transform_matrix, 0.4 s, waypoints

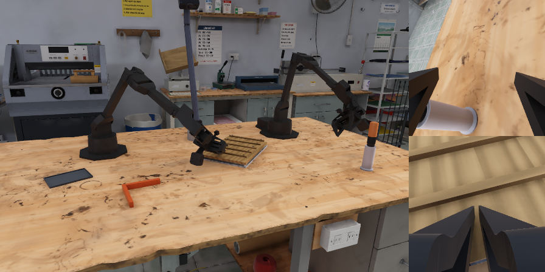R 330 -4 796, -37 65 -67, 87 49 0, 4. L 493 491 889, 56 -65 -51, -77 -16 -62, 61. Camera 1417 -471 1230, -90 33 -29, 34 94 1
right matrix: -0.331 0.870 -0.367 0.330 0.582 0.494 0.646 -0.004 0.743 0.000 -0.669 0.796; gripper: 0.004
left matrix: -0.326 -0.765 0.555 0.493 -0.739 -0.160 -0.655 0.491 0.590 -0.623 -0.513 0.889; gripper: 0.061

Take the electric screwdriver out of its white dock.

right matrix: -0.331 0.870 -0.366 0.330 0.582 0.494 0.646 -0.004 0.743 0.001 -0.669 0.796
left matrix: -0.018 -0.757 0.653 0.514 -0.595 -0.517 -0.615 0.521 0.803 -0.400 -0.441 0.893; gripper: 0.065
